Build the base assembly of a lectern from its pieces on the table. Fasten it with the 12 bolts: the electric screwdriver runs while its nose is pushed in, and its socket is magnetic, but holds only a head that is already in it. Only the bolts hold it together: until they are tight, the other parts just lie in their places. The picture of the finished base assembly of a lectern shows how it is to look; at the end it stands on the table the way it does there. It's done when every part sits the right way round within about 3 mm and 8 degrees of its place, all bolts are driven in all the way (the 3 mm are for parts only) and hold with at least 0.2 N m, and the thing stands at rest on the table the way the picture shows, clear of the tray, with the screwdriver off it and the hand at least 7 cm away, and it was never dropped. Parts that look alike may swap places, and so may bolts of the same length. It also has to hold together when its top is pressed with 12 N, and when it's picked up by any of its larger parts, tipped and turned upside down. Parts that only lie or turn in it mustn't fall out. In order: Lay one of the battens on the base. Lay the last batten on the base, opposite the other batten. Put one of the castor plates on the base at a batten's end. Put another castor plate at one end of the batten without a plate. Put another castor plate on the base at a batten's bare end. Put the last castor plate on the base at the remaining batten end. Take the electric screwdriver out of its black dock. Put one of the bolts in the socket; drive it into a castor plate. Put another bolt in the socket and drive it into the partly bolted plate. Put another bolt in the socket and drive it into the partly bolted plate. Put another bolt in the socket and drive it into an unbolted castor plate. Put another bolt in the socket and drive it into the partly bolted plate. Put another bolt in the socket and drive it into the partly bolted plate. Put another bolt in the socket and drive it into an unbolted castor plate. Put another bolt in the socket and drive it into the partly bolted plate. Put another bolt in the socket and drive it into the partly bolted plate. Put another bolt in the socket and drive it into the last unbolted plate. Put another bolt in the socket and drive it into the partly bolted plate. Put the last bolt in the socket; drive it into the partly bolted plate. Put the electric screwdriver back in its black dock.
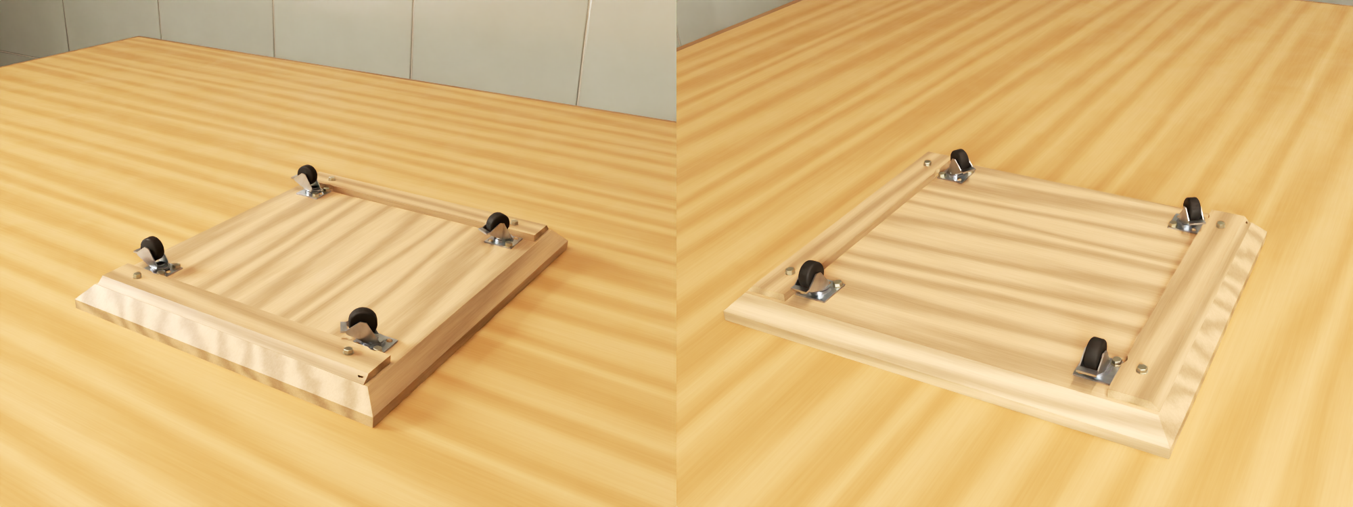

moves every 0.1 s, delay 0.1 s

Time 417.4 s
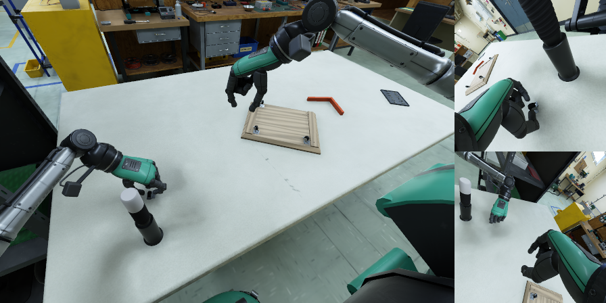C547 R512566350500600500405500532017t515524625i515569625m507544574r490540566l479539560e603536299 L449628323505600500400505495011t518471606i517434608m506457574r490460566l479461559e412581243 E473540

hold
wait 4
L500500500
L500502500
L500503500
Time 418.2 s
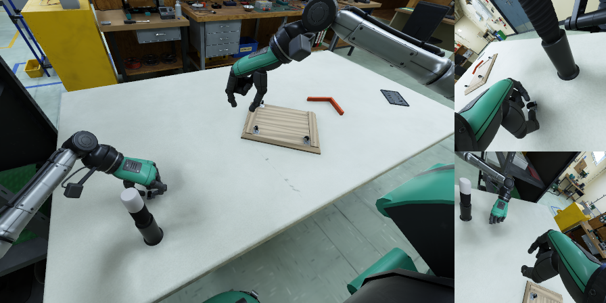C547 R512566350500600500405500532017t515524625i515569625m507544574r490540566l479539560e603536299 L449629323505600500400505495011t518471606i517434608m506457574r490460566l479461559e413581243 E473540

L500504500
L500503500
L500502500
hold
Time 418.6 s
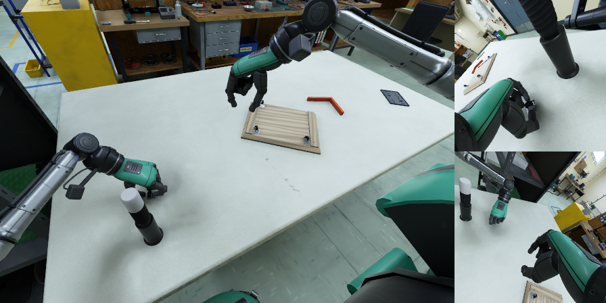C547 R512566350500600500405500532017t515524625i515569625m507544574r490540566l479539560e603536299 L449631323505600500400505495011t518471606i517434608m506457574r490460566l479461559e413581243 E473540

hold
Lt500498500i501503500
Lt500499500i500501500
Lt500497499i500503499m500499498r500500499l500500499
Lt500494498i500505498m500500497r500500497l500500497
Li501505498m500500497l501500497
Lt500495499i501504498m500500497r500500497
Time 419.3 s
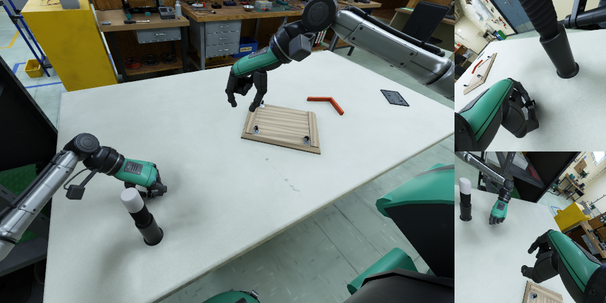C547 R512566350500600500405500532017t515524625i515569625m507544574r490540566l479539560e603536299 L449631323505600500400505495004t518467605i518439606m506457572r490460564l479461557e413581243 E473540

Li500503499m500500497r500500497l501499498
Lt500497499m500500497l500500498
Li500504499m500500497r500500497l500500498
Lt501496499m500500497r500500497l500500498
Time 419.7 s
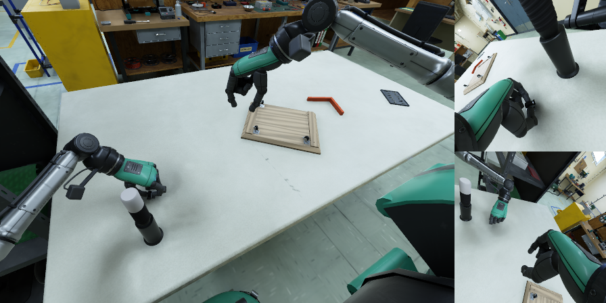C547 R512566350500600500405500532017t515524625i515569625m507544574r490540566l479539560e603536299 L449631323505600500400505495001t518464605i518440606m506457568r490460561l479460555e413581243 E473540

Li501505499m500500497l500499498
Lm500500497r500499498l500499498
Li501505498l500499498
Lt500495498i501505498m500499498
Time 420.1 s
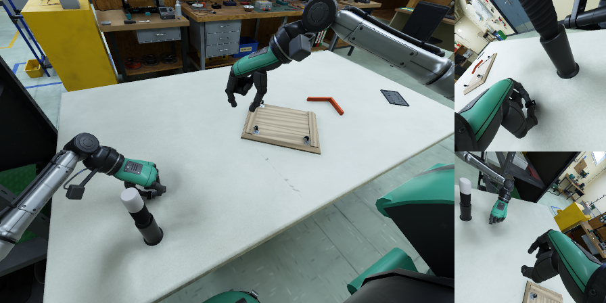C547 R512566350500600500405500532017t515524625i515569625m507544574r490540566l479539560e603536299 L449631323505600500400505495001t518465605i519440607m506457564r490459558l479459552e413581244 E473540

Lr499499499l500499499
Lm500499499
Lr499499499
Lr500499499
Lr500498499
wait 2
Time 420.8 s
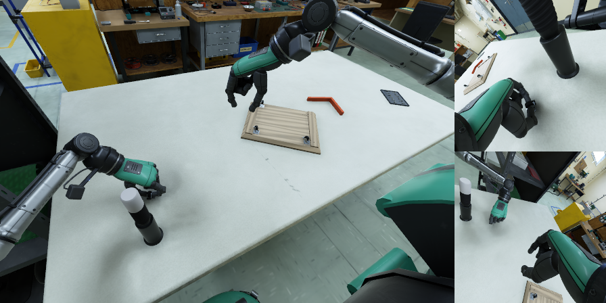C547 R512566350500600500405500532017t515524625i515569625m507544574r490540566l479539560e603536299 L449631323505600500400505495001t518464605i519440607m506455563r490457556l478458551e413581244 E473540

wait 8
Lt501495498
hold
hold
hold
hold
hold
hold
hold
L500499500
L500497500
L501493500i501506497
L501489499
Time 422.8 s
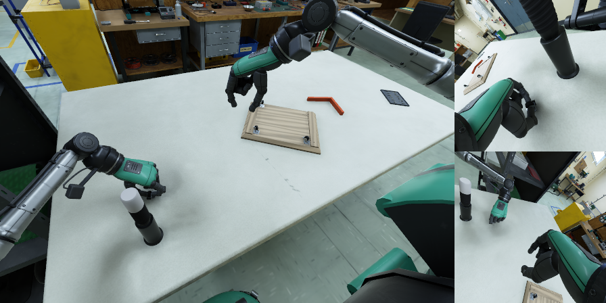C547 R512566350500600500405500532017t515524625i515569625m507544574r490540566l479539560e603536299 L450629323505600500400505495001t518464605i519441607m506455563r490457556l478458551e413581243 E473540

L501484500
L501480501499499500500
L500477502495494503500e494490505
L499478503491487507500
